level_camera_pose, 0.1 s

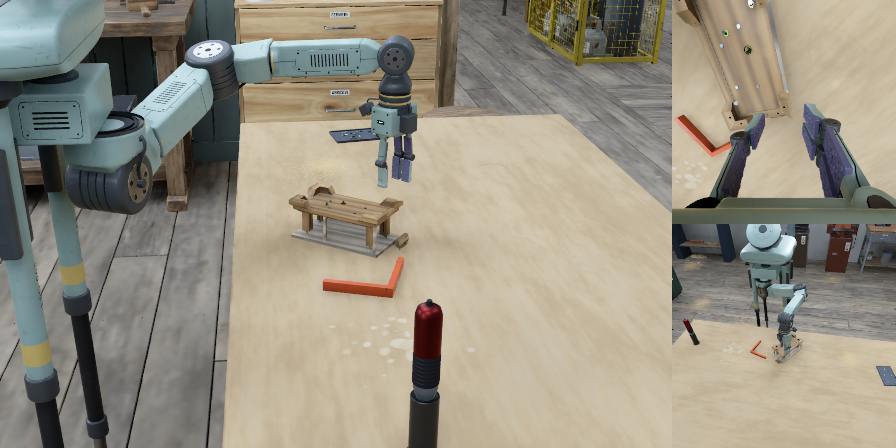R 113 619 1630, -1 100 -2, 68 2 73, 49. Base. Camera 760, 0 41 91, 100 0 0
R528655657499600498568502573049 B500500500

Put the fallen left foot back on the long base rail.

R530655656501600493586502551064
